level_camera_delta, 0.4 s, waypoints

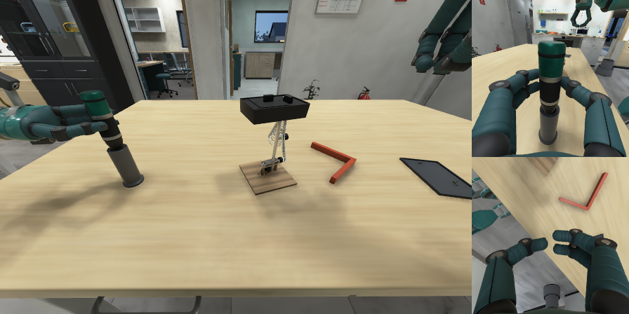R 261 29 231, 0 100 0, 50 0 87, 6, tips 0 -12 129, 12 11 131, -12 11 131. L -265 123 298, 98 6 21, 21 0 -98, 27, tips 0 22 145, 12 -22 146, -12 -22 146. Base. Head 0 35. Camera 284, 0 58 82, 100 0 0

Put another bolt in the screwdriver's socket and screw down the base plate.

R500500500500500500499t500501500i500499500m500500500 L500503500500500500485t500479492i500514496m500515495 B500500500
